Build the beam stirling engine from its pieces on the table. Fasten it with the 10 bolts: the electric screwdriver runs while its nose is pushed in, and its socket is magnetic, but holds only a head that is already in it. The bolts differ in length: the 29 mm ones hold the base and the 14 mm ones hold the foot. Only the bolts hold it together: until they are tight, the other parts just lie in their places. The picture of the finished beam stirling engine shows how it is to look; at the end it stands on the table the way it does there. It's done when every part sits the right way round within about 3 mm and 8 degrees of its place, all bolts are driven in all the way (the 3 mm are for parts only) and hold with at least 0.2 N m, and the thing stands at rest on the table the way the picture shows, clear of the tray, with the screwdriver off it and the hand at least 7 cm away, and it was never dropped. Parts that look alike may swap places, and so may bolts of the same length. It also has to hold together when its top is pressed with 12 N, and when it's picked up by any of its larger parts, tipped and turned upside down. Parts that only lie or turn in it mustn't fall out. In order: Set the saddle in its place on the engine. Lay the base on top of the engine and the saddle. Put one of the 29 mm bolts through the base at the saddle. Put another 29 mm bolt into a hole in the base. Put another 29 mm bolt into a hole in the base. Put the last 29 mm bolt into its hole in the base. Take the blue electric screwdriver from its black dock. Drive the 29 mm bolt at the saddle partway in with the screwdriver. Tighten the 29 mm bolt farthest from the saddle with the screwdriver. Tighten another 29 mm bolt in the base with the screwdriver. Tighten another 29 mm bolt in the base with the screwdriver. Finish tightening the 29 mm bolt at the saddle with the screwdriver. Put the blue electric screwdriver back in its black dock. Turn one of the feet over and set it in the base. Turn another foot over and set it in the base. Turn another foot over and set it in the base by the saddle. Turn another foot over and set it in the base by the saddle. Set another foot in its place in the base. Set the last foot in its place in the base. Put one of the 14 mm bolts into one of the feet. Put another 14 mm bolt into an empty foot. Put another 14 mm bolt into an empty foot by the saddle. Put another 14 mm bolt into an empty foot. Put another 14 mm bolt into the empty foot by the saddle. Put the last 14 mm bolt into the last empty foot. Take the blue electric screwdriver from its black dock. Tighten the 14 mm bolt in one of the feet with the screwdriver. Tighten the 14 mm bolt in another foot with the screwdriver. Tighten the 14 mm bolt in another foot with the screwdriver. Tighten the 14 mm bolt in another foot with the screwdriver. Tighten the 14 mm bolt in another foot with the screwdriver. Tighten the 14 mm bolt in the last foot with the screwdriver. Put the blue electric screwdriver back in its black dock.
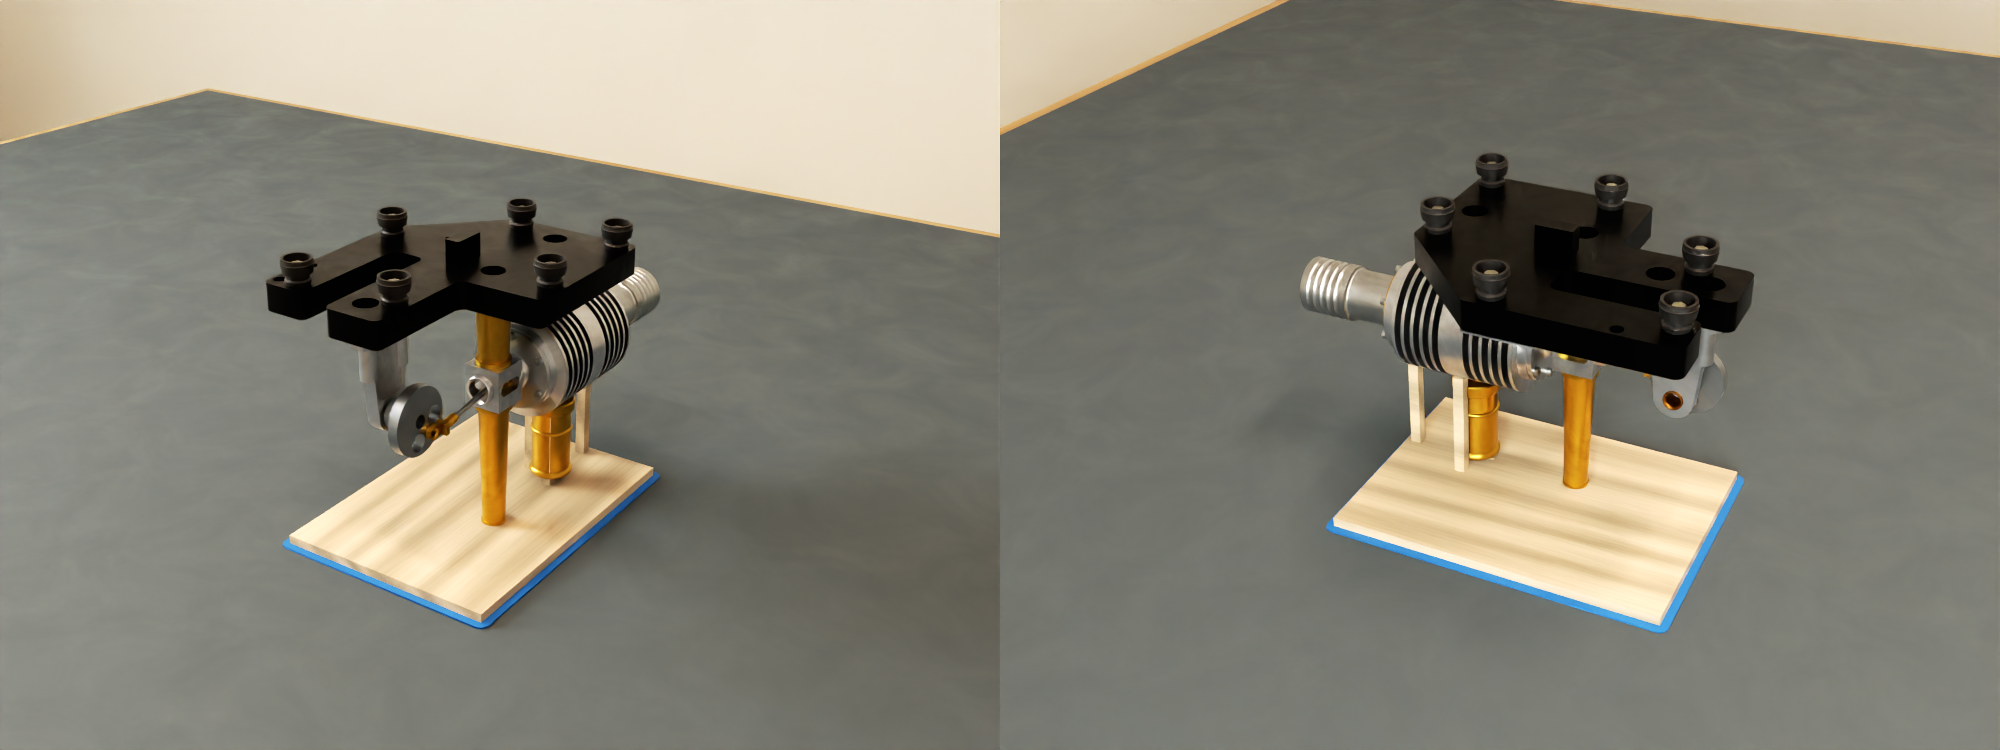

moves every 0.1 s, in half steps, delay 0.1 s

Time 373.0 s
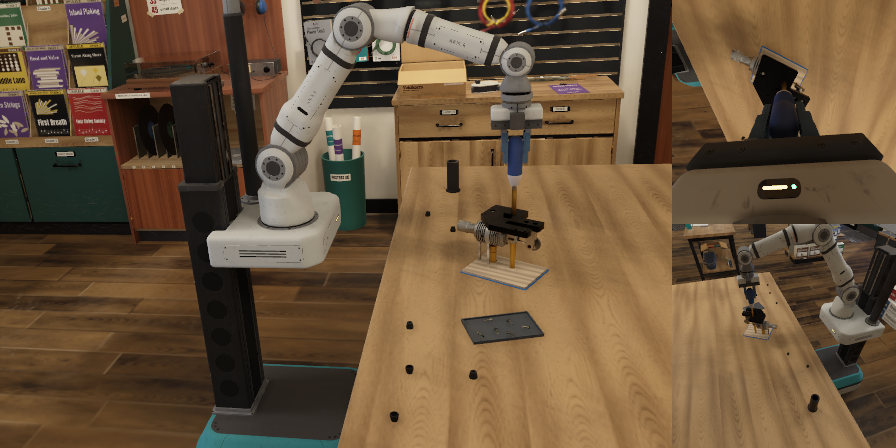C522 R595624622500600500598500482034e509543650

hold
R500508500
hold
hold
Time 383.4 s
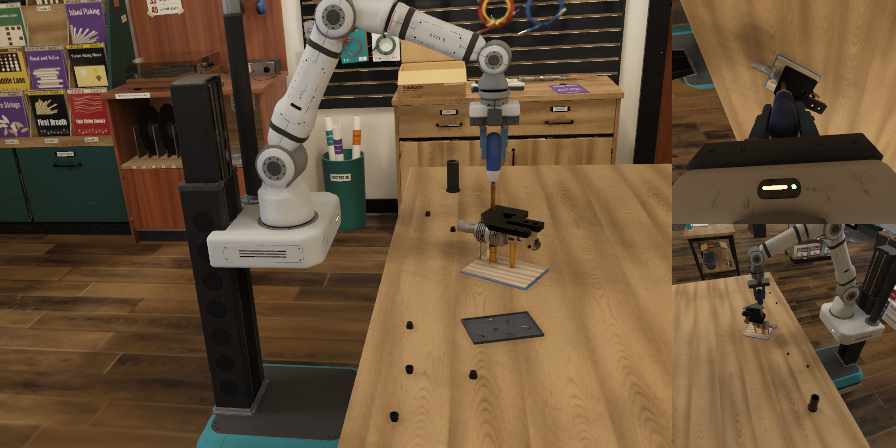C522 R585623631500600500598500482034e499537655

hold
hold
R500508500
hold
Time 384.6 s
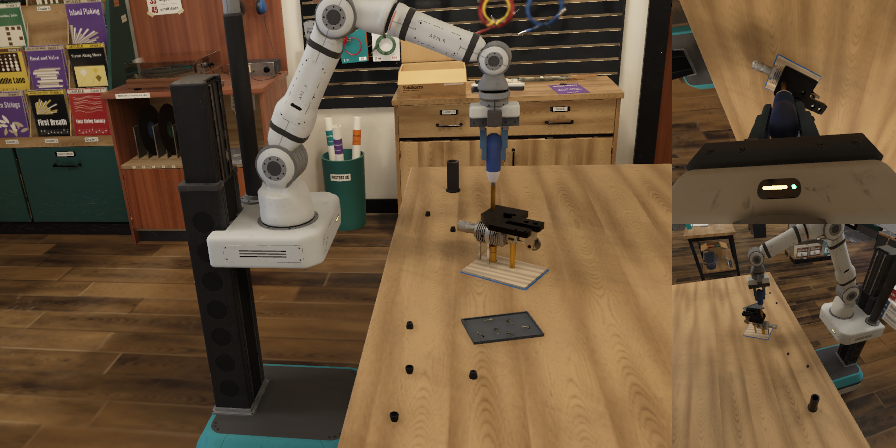C522 R585624631500600500598500482034e499537655

hold
hold
R500508500
hold
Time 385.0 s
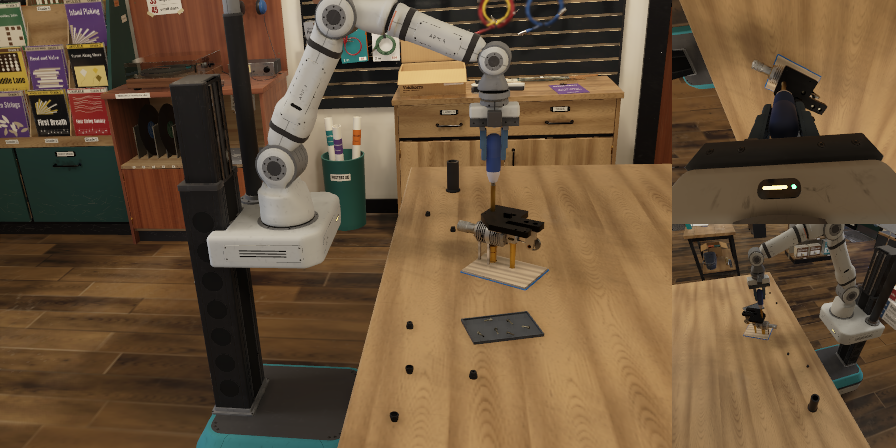C522 R585624631500600500598500482034e499537655

hold
hold
R500508500
hold
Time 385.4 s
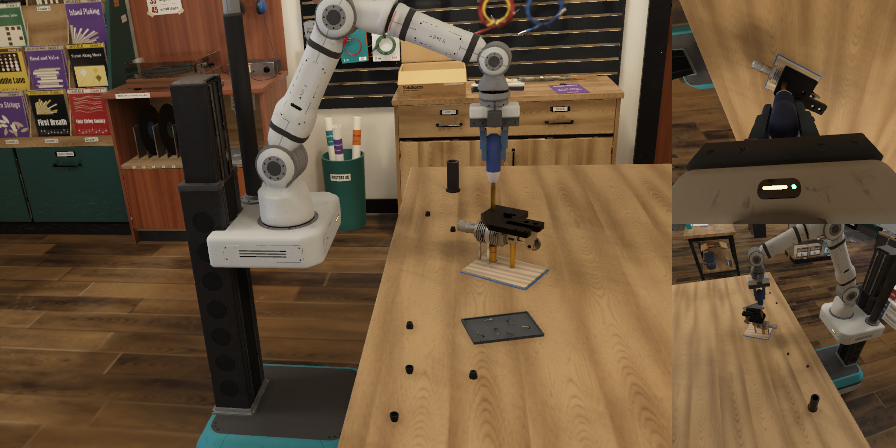C522 R585624631500600500598500482034e499537655

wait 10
R501500502
R501490502
R501482502
R501478502
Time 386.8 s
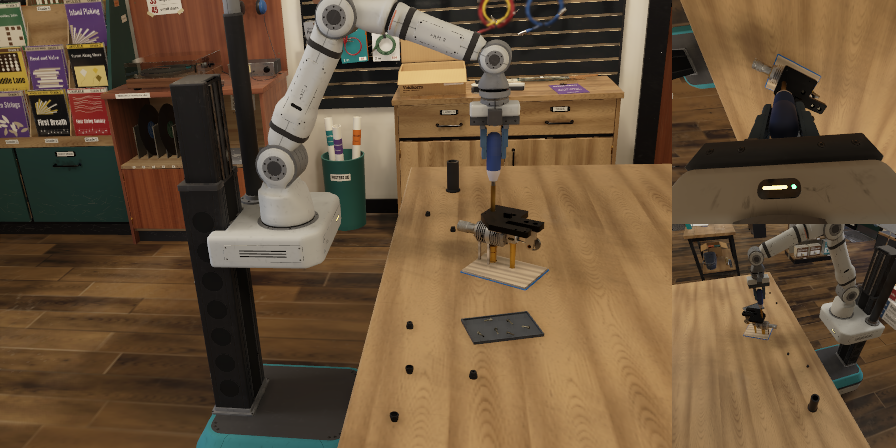C522 R585623631500600500598500482034e499537655

R503468510
R508470519
R518478542
R530492573
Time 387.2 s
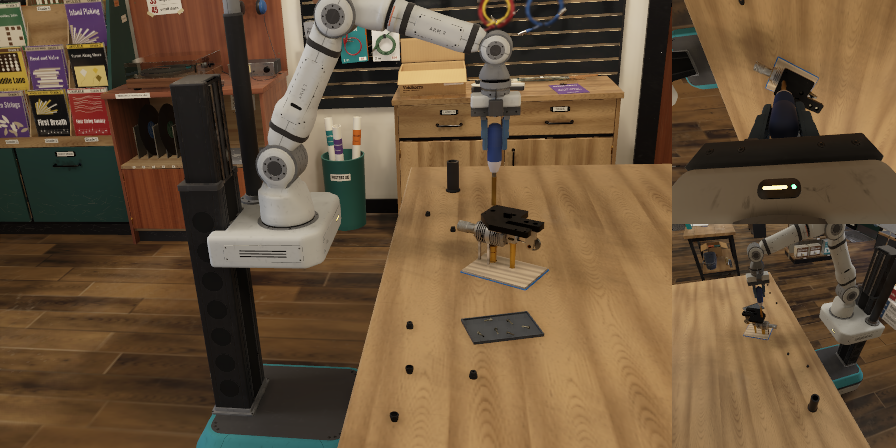C522 R586617634500600500598500482034e498536656

R537504596
R539506604
R533504605
R526502608
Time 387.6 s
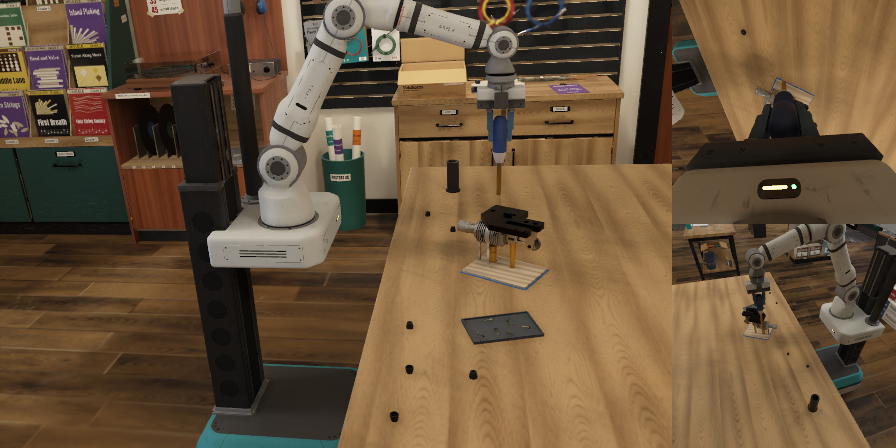C522 R593618653500600500598500482034e502538661

R522502609
R519500608
R517500609502500499500
R514500608
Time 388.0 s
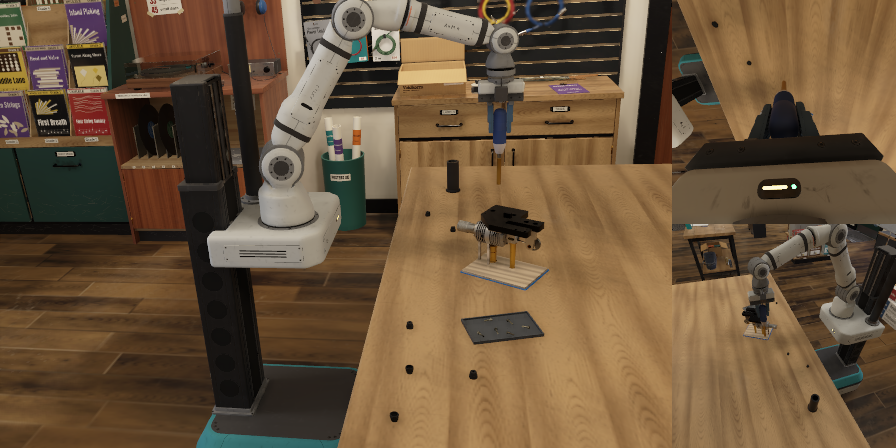C522 R598619676500600500598500482034e507540669

R511502610
R506502613
R499502614
R496502611
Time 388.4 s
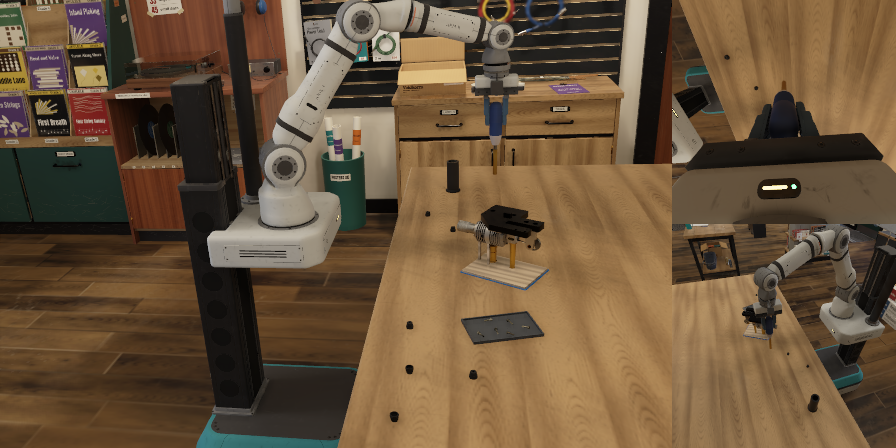C522 R600620699500600500598500482034e510543678

R493502610
R488500610
R485500612
R480500612
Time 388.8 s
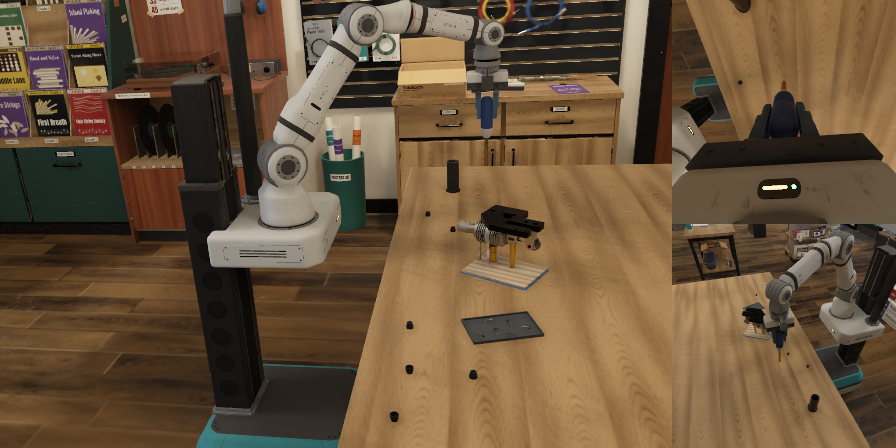C522 R598620722500600500598500482034e512546687

R479502613
R477504610
R472504605
R468504601
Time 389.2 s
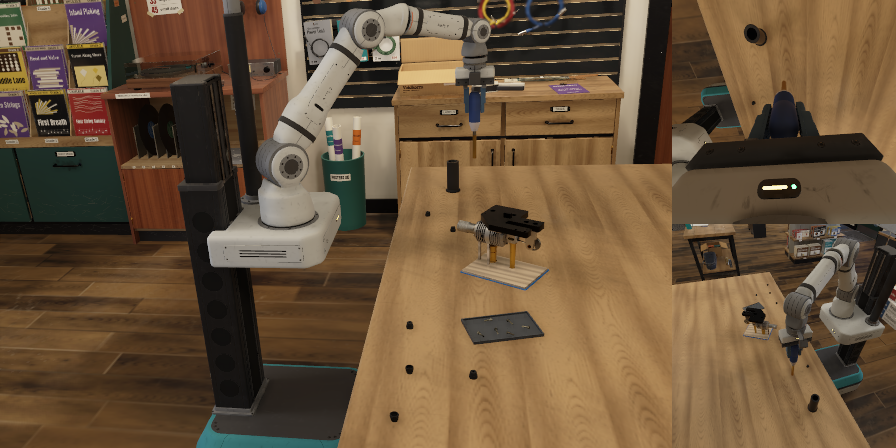C522 R594621745500600501598500482034e513550698

R465502600
R462500599502500499500
R466516586
R471540565
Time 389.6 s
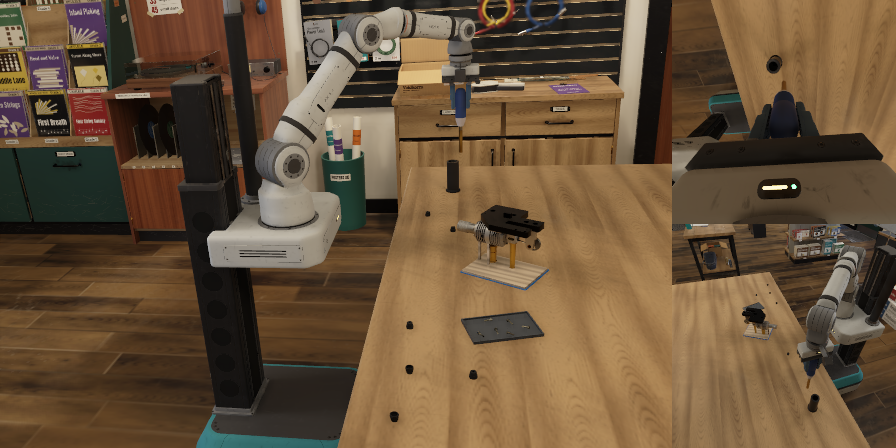C522 R586622765501600501598500482034e512554708

R482562539
R492572518
R497574506
R498572501
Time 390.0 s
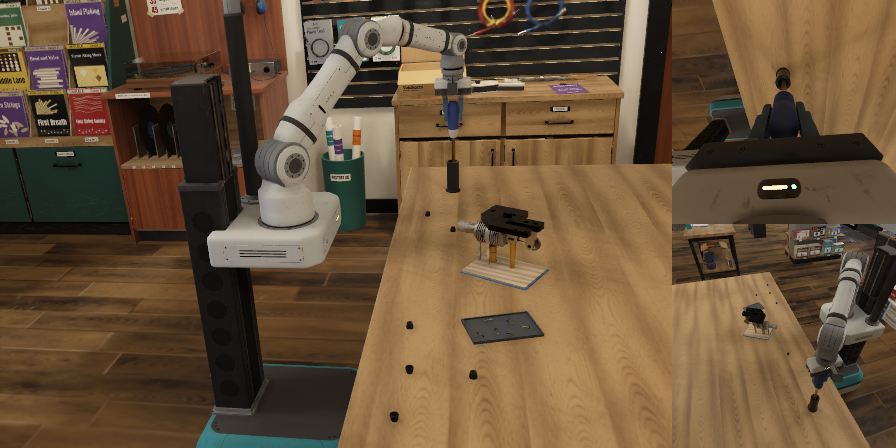C522 R583635773501600501598500482034e512558713

R498564501
R498554501
R500538500
R499526498
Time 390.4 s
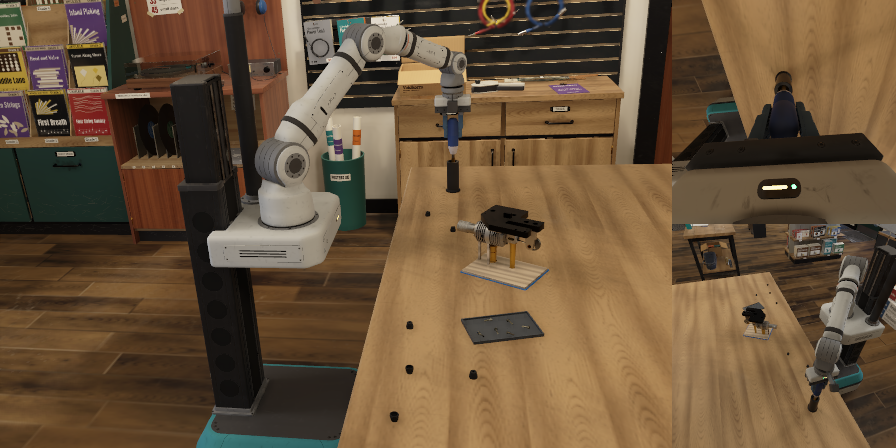C522 R583648773501600501598500482034e514561715

R499512498
hold
hold
hold
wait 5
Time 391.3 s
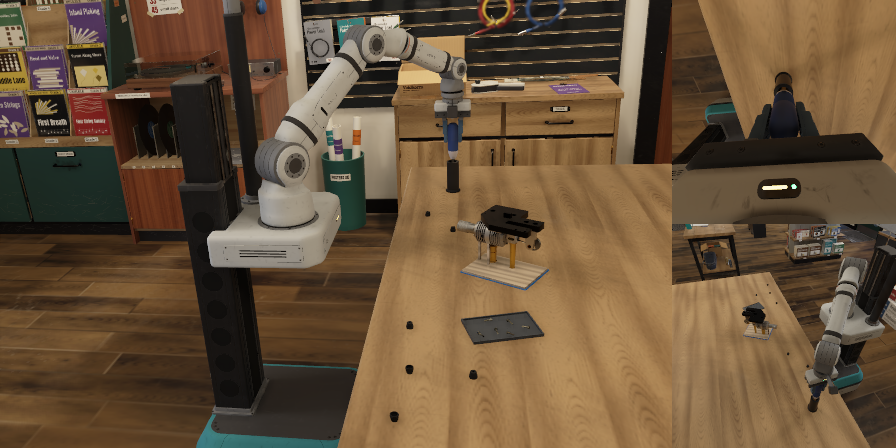C522 R583651773501600501598500482034e515562716

hold
R499500498
R499502498
R499504498
hold
R500502500
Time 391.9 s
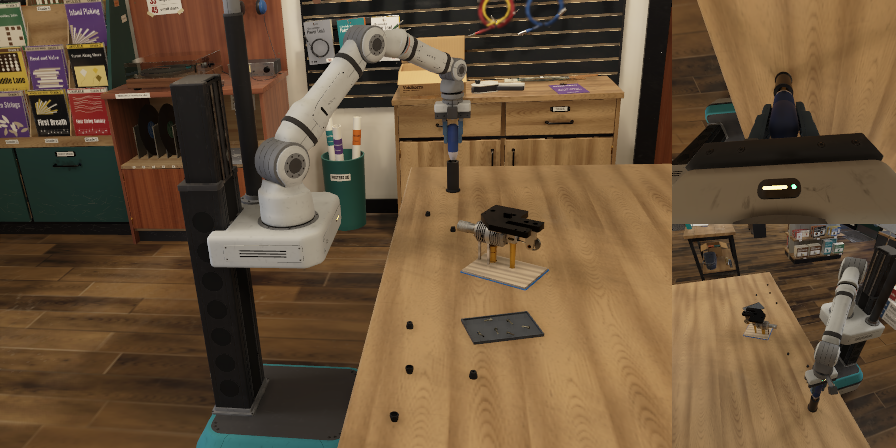C522 R583652773501600501598500482034e515562716

R498502501
hold
hold
hold
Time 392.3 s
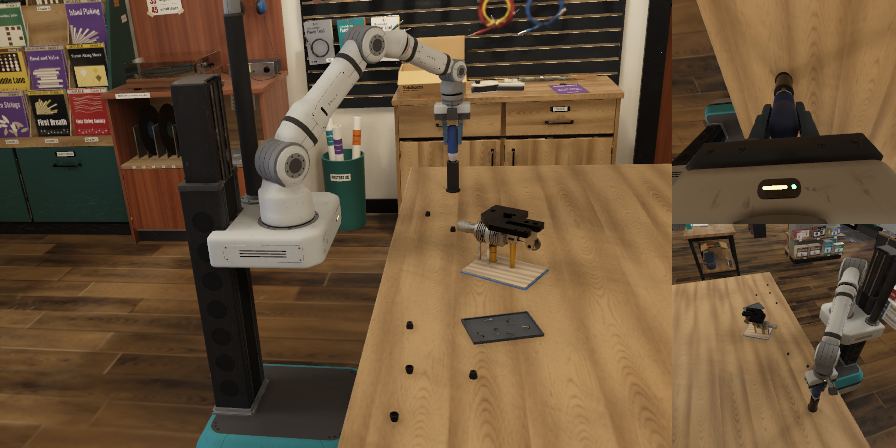C522 R583653773501600501598500482034e515562716

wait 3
R499498498
R499500498
R500502500
R500502500
R500502500
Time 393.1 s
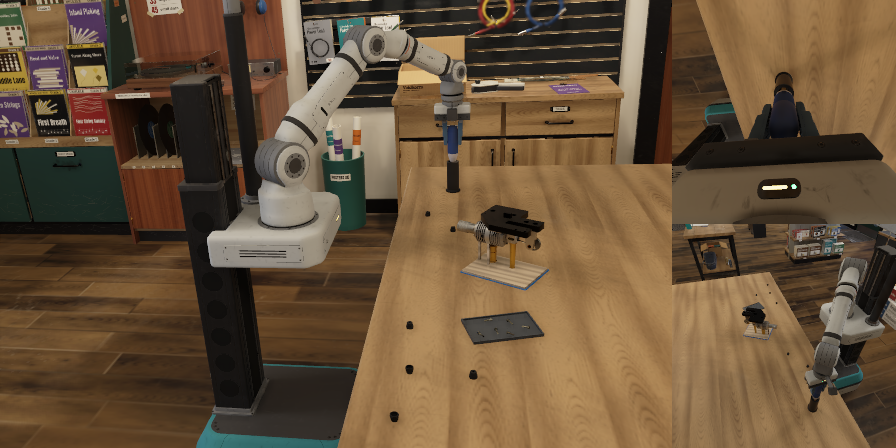C522 R583653773501600501598500482034e515562716

hold
R500500500
R500502500
hold
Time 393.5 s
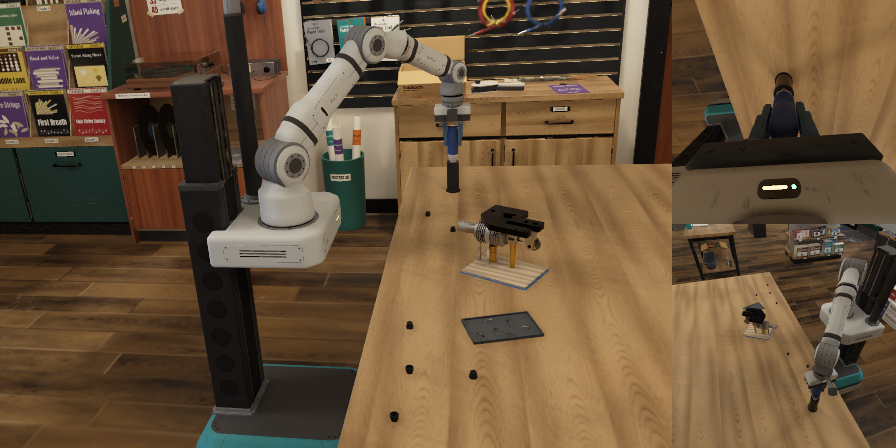C522 R583654773501600501598500482034e515562716

R499500498
R499500498
R500502500
hold
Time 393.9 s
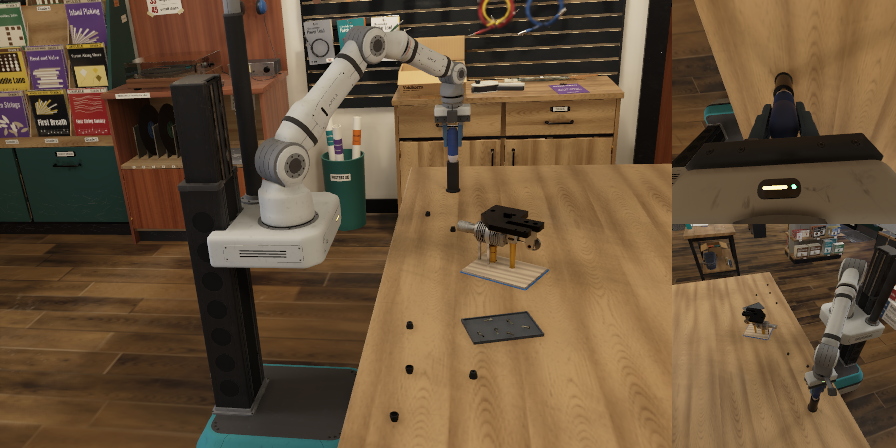C522 R583655773501600501598500482034e515563716

R498500501
R497500499
R499502498
R500502500
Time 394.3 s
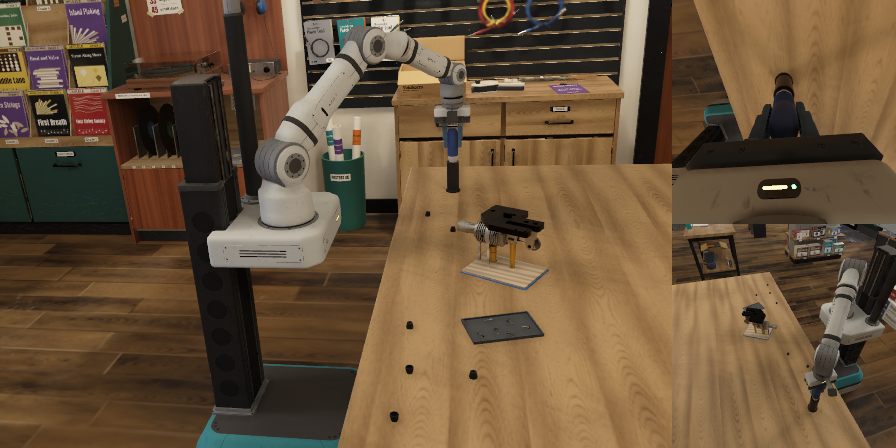C522 R583656773501600501598500482034e515563716

hold
R500502500
hold
R499502498
R499504498
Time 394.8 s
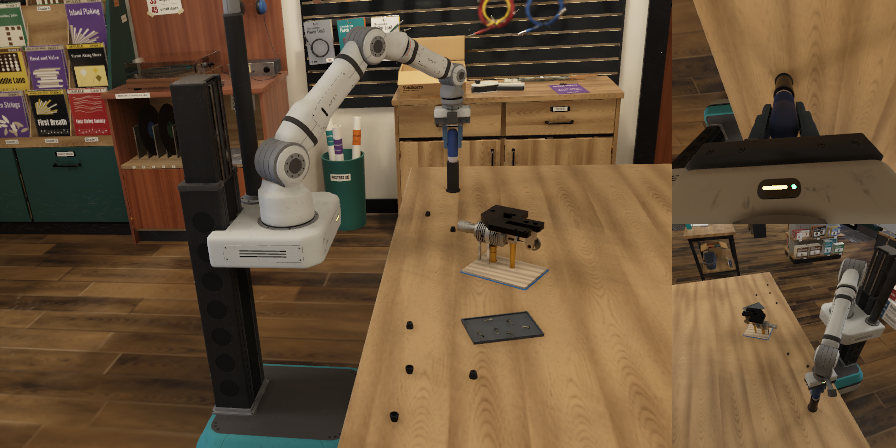C522 R583656773501600501598500482034e515563717

hold
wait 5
R500504500498500501517
R500506500
hold
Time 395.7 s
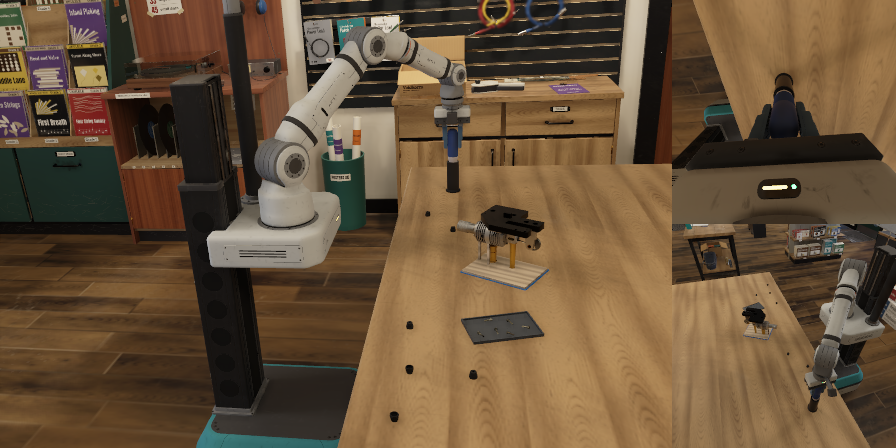C522 R583656773501600501598500482037e515563716

hold
hold
hold
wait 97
R500494500
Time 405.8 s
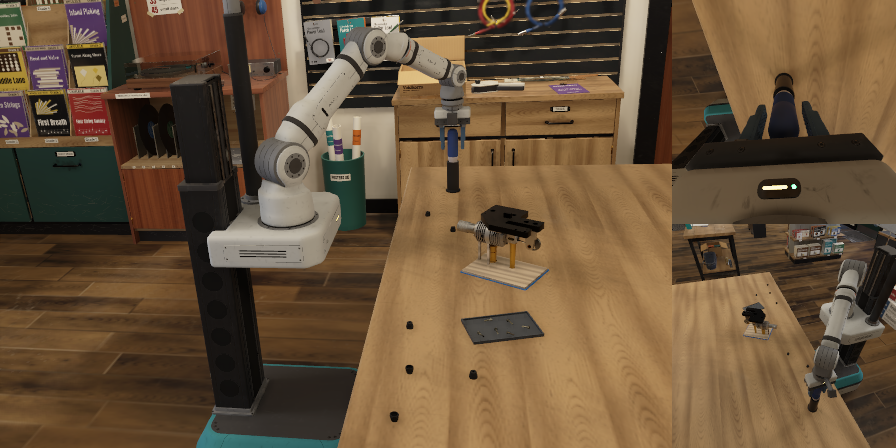C522 R583657773500600501598500482051e516563717

R499484498
R499466498
R499444498
R500432500
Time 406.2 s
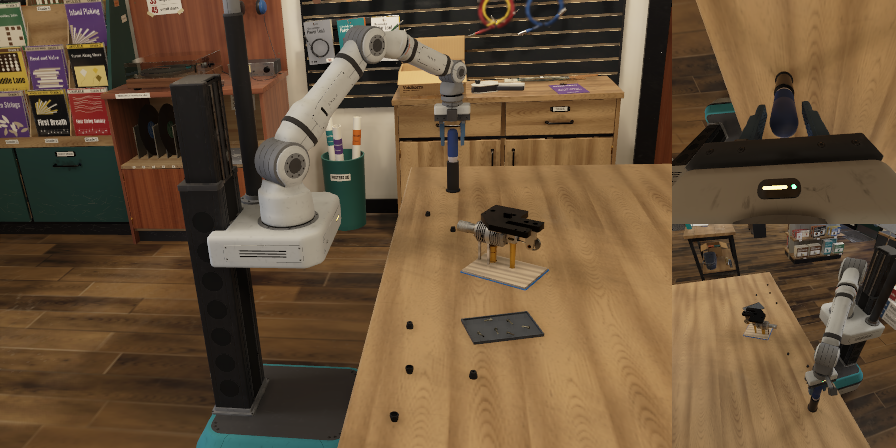C522 R583652773500600501598500482051e515562716

R499434498
R501442497
R507452492
R520464474500502500500
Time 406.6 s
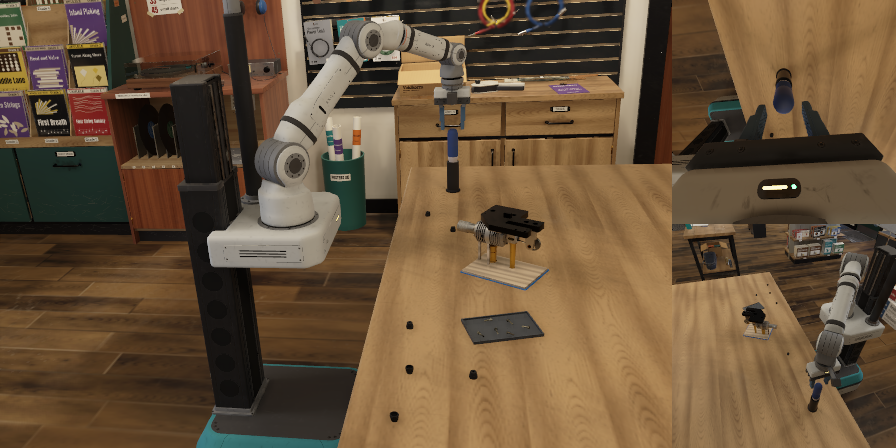C522 R583639772501600501598500482051e513559714

R542480443496506500500
R561492418494510501474
R569498409494512501500
R566500406495512503500
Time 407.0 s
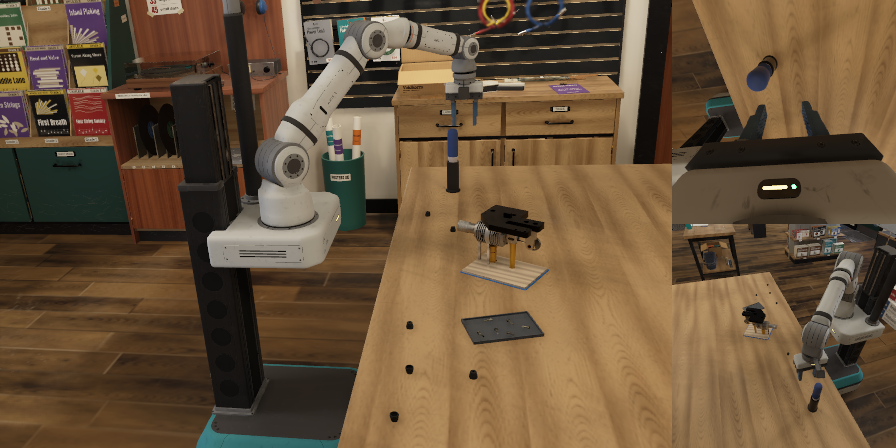C522 R592636760500600498597500477051e516558710

R559502403494512501500
R553504399494512501500
R548502398494510501500
R542502396494510501500
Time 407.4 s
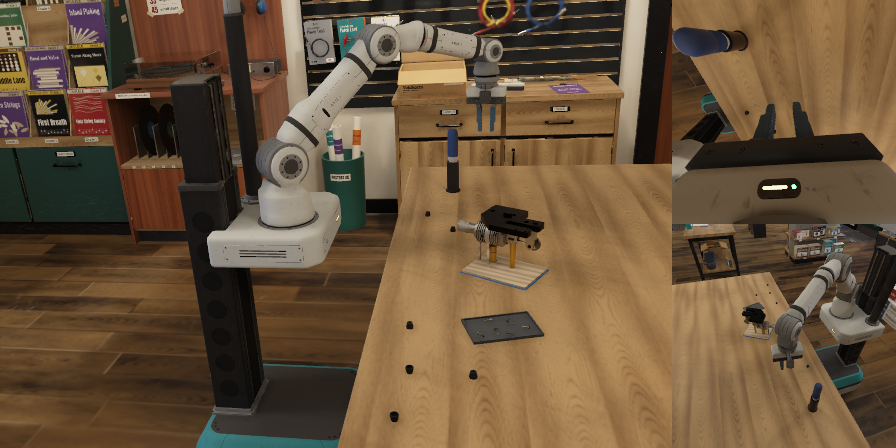C522 R604636740498600495595500468025e523561702

R535504391494510501500
R527504388494512501500
R522502388495512503500
R520500389495512503500
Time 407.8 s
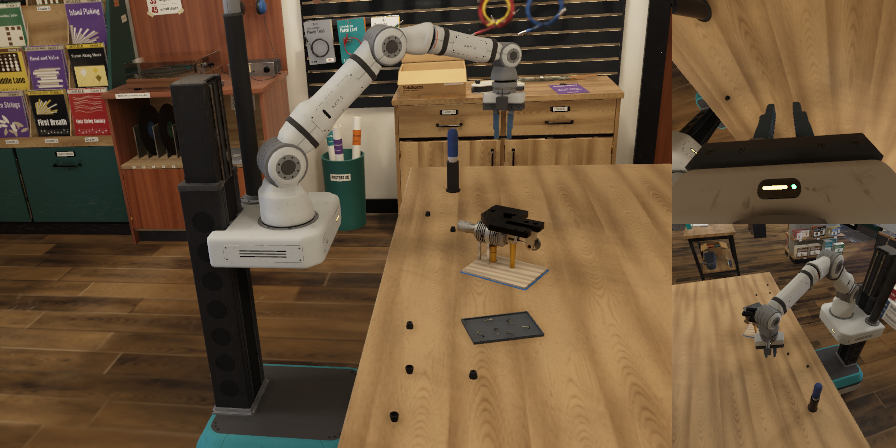C522 R611637717497600491592500461025e526561693

R521500391493510504500
R521500391492510502500
R522502388494510501500
R520504385495512503500
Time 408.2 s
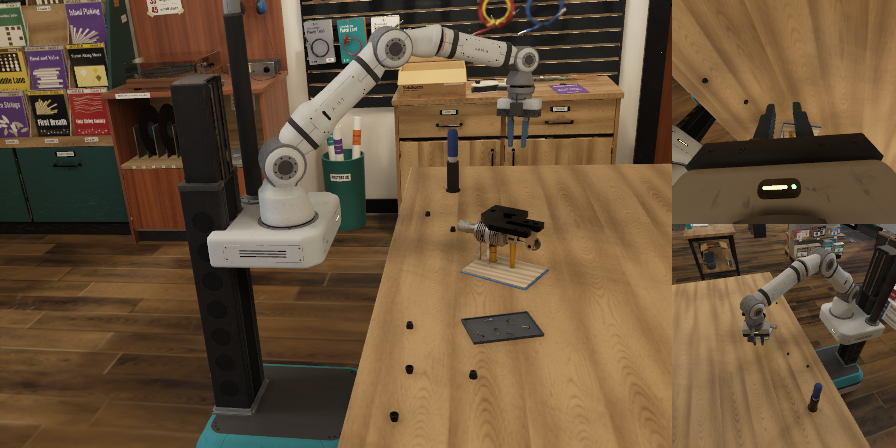C522 R616637695494599487589500454025e530561684

R519504383495512503500
R519504386495510503500
R517500387495510503500
R512502387495512503500
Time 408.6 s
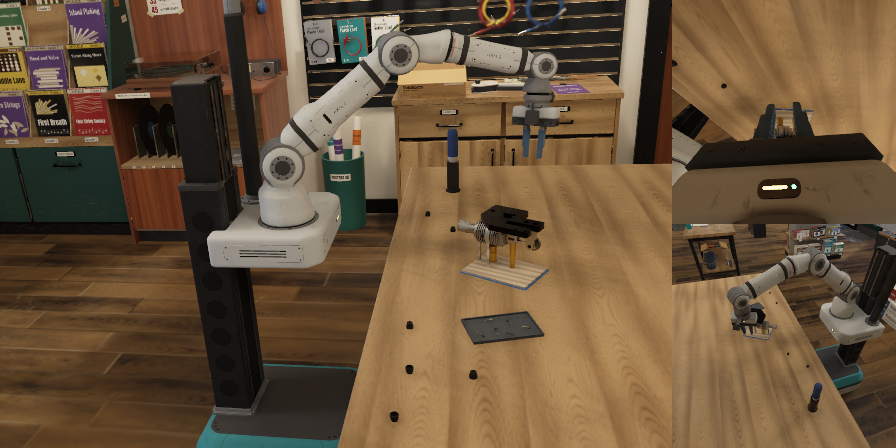C522 R620638671491598485585500448025e533563674

R507506385495512503500
R501510386493512504500
R496512386493510504500
R493512388495510503500
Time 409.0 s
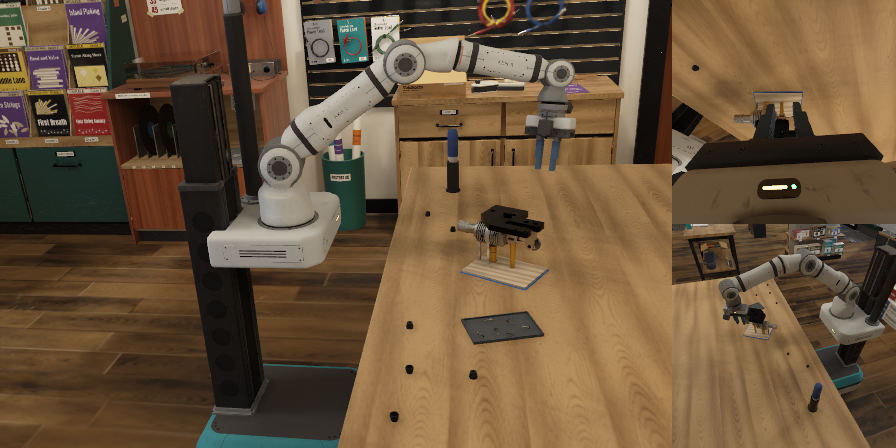C522 R621639647487597482580500440025e537568664

R486512388495512503500
R478514390495512503500
R472516392496512505500
R468518393496512505500
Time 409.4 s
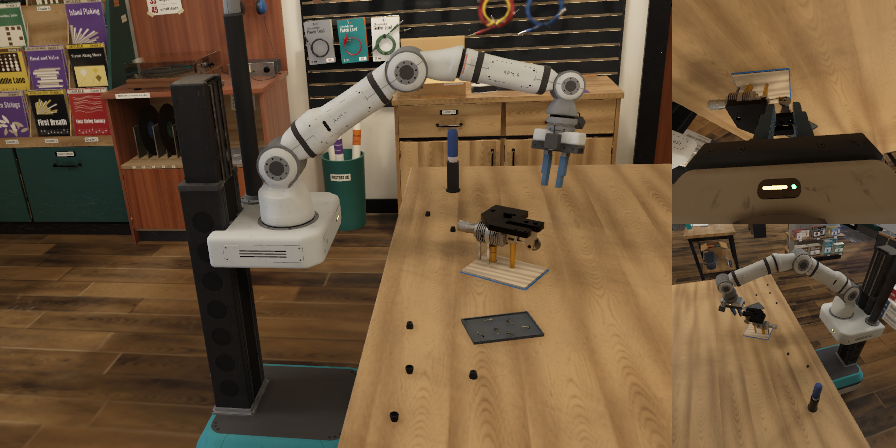C522 R618642624483597480575500434025e537570653

R463522393494510506500
R461526396493510504500
R458528400495510503500
R455526399496512505500
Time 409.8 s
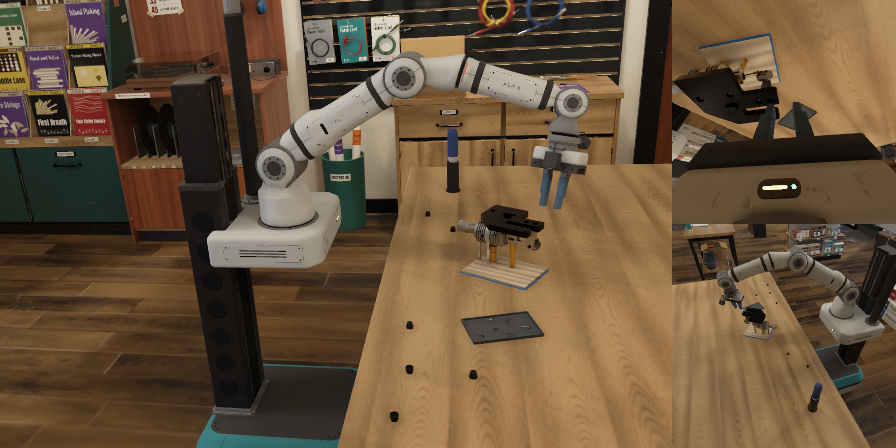C522 R610647602478595478570500428025e536572643

R453522398496512505500
R453520398496510505500
R453520398496510505500
R455522399496510505500
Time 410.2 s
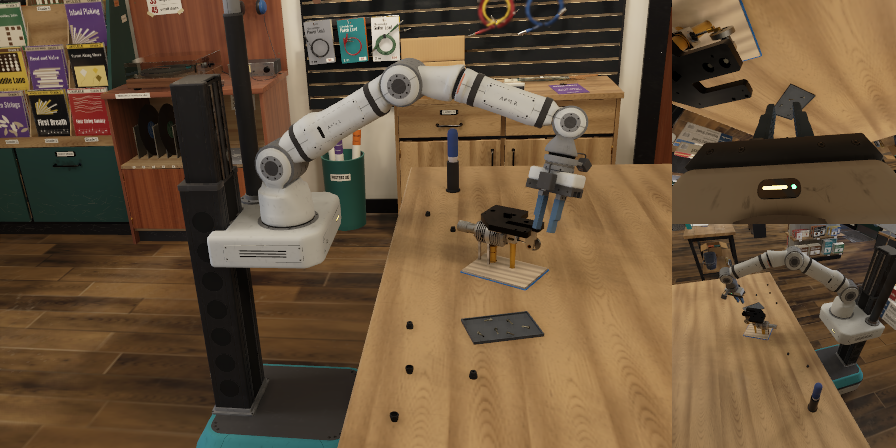C522 R601652581474594478564500423025e534574633

R457522398496512505500
R454524400496512505500
R452528401496510505500
R448530403496510505500
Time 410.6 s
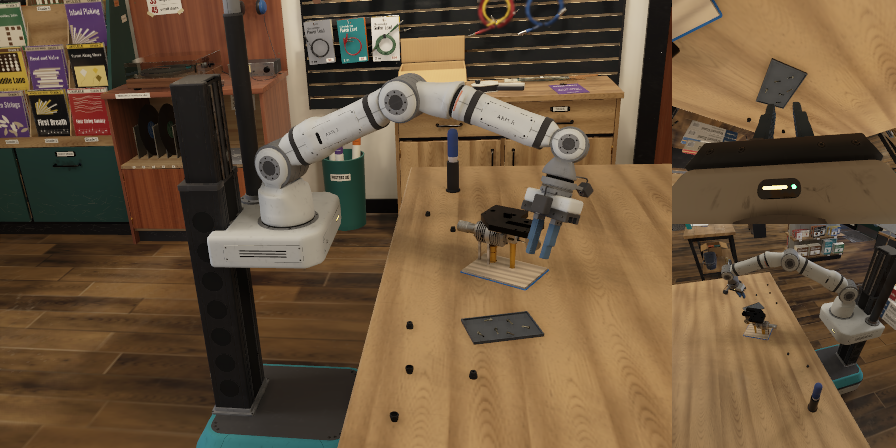C522 R592657560469592478557500418025e533581622

R446532407496512505500
R441534411496512505500
R435538417497510506500
R431542421497510506500
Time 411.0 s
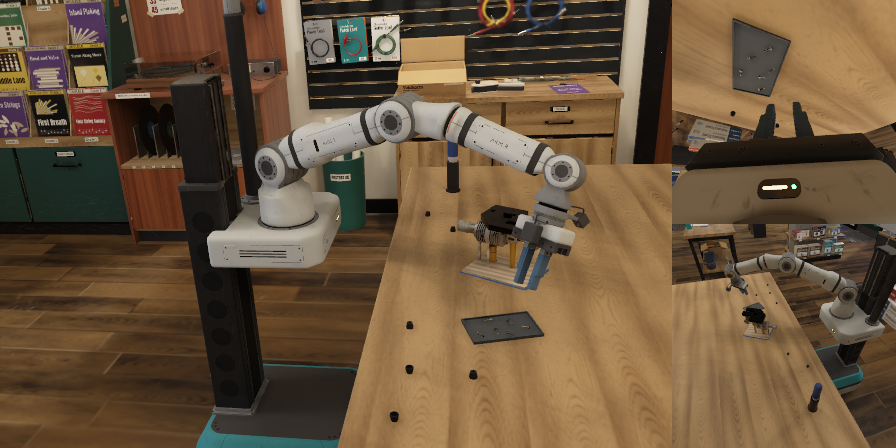C522 R580664541464591478551500414025e530590611

R428544425497510506500
R427544428496512505500
R428546432497510504500
R430546437497510504500
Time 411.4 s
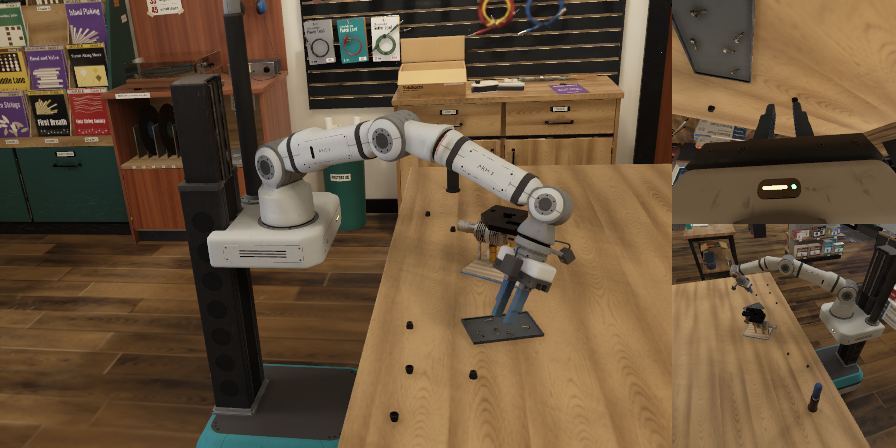C522 R566673526459589480544500410025e525597601

R438540447497508504500
R450536457497508504500
R464532467
R477532478499504503500
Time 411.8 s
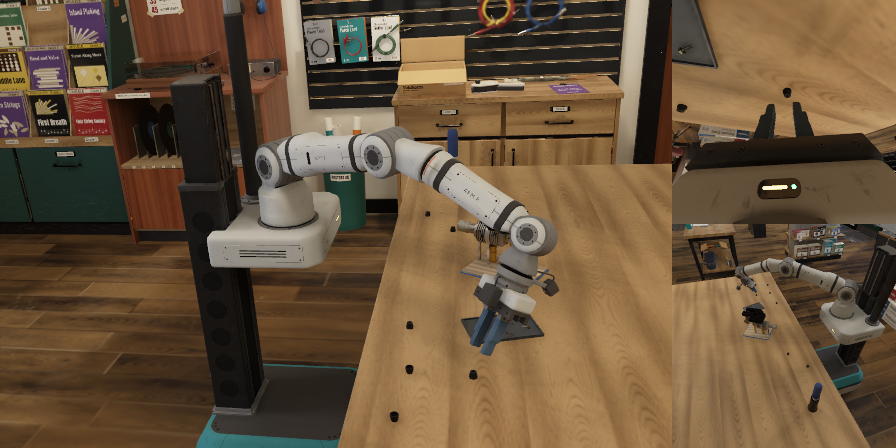C522 R554682515455587481538500408025e521604594

R490524490
R496518497
R500508500
hold
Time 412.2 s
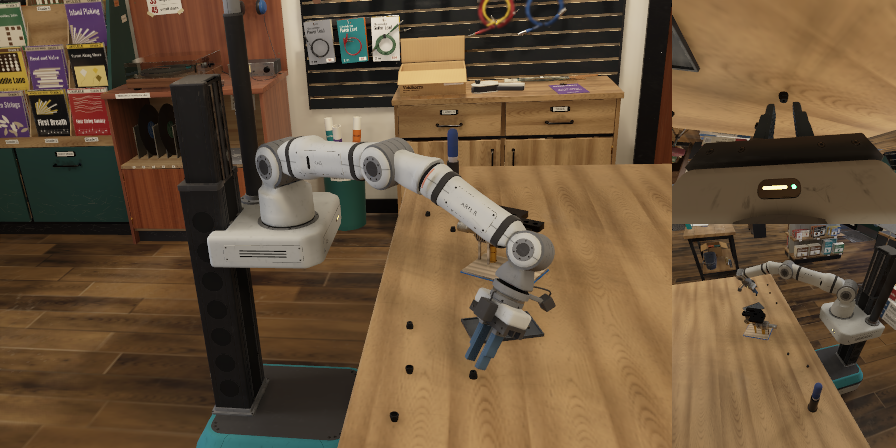C522 R552686513454587481537500407025e520609592

R500500500
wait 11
R500502500
R499508498
R497514499
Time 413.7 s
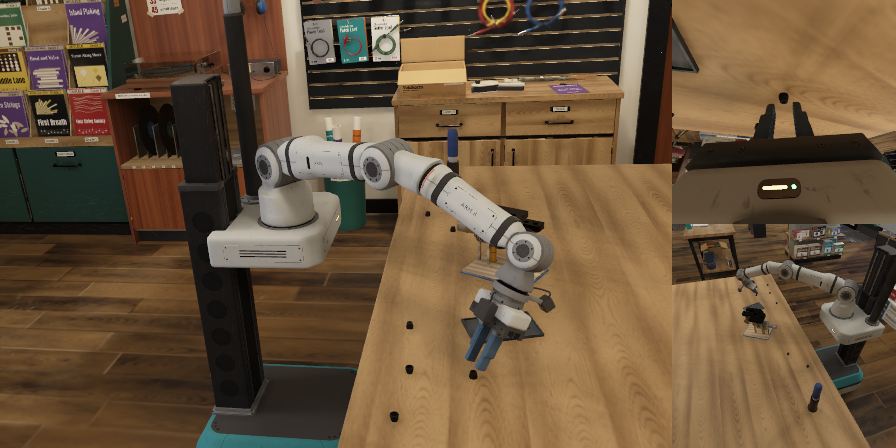C522 R552687513454587481537500407025e520610592

R496518500
R497518499
R499516498
R500510500
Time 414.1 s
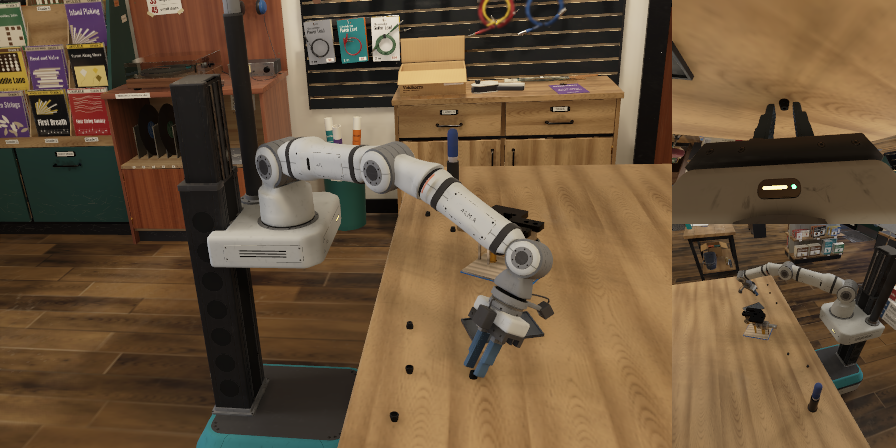C522 R551690513454587481537500407025e520611592

R500506500
hold
R500500500
R500498500500500500475
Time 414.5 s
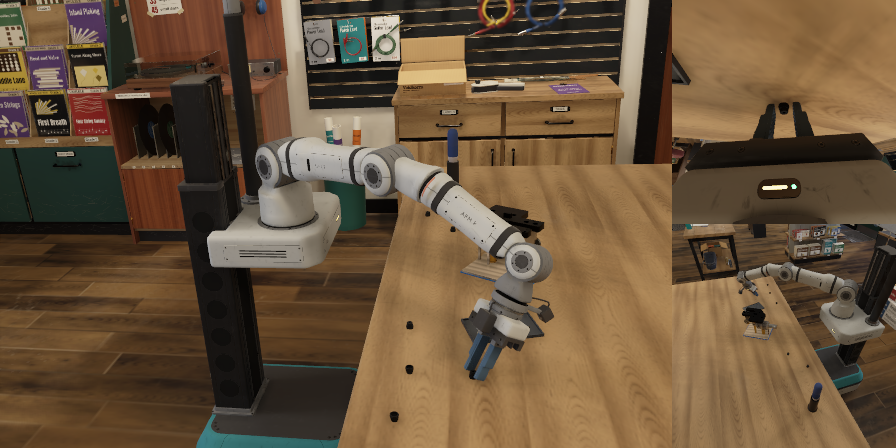C522 R551692513454587481537500407025e520613591

hold
hold
hold
hold
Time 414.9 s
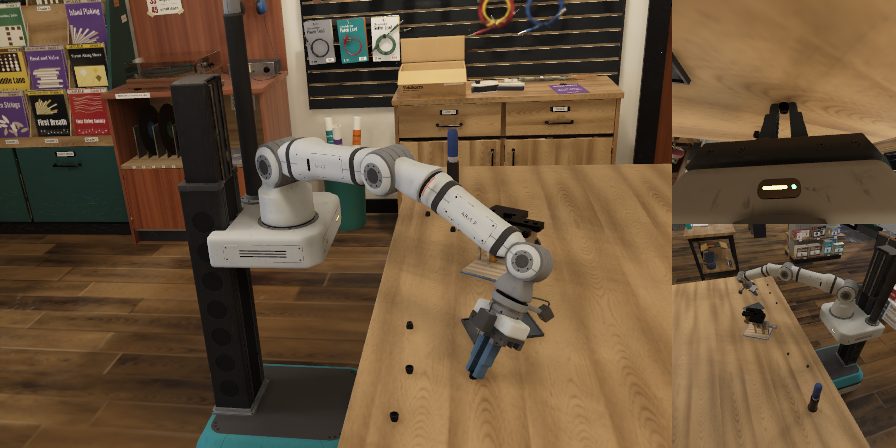C522 R551691513454587481537500407013e520613591

R497504499
hold
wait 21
R497496499
R496484497
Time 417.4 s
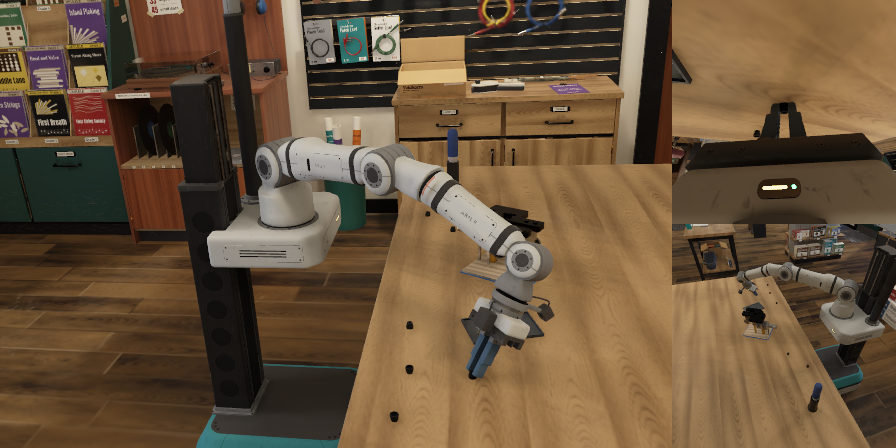C522 R551691513454587481537500407012e520613592

R497480499504500491500
R500484500510500476500
R502490499515500460500
R502492499518500449500
